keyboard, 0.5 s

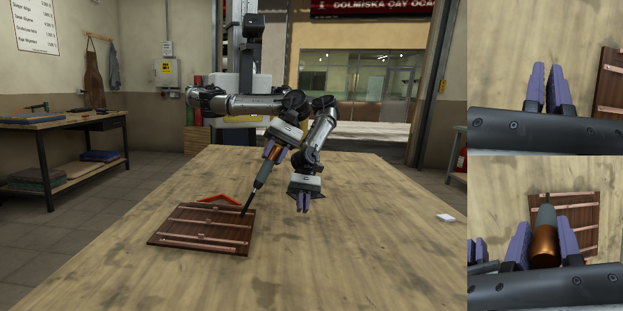R 114 191 733, -43 81 -41, -89 -44 7, 30. L 221 356 759, -16 71 -69, -99 -11 12, 8. Base. Camera 1235, 1 25 97, 100 -2 0

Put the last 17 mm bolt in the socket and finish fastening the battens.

R> x30 L> d13 f16 w99 i16 q8 j7 z2
